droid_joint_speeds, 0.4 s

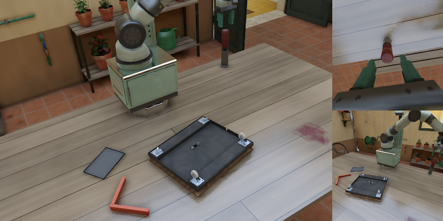R joints -76 47 36 83 -29 60 -61, -78 522 250, 0 -1 -100, -1 -100 1, 56. Camera 1191 -469 869, -73 35 -58, 48 87 -9

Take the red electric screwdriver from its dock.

[-0.03, 0.03, -0.01, -0.02, -0.02, -0.02, 0.01, 0.40]
